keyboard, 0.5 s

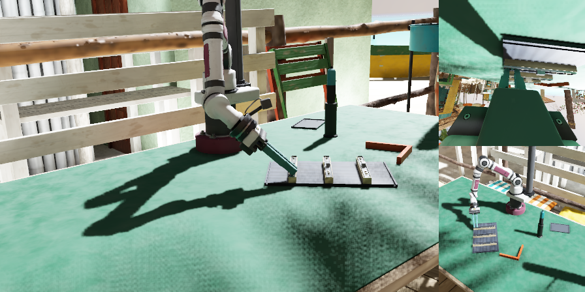R 159 356 1070, 73 67 -11, 15 -1 99, 10. Camera 396, -1 26 96, 100 5 0

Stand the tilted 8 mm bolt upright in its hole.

> a1 r12 q3 j3
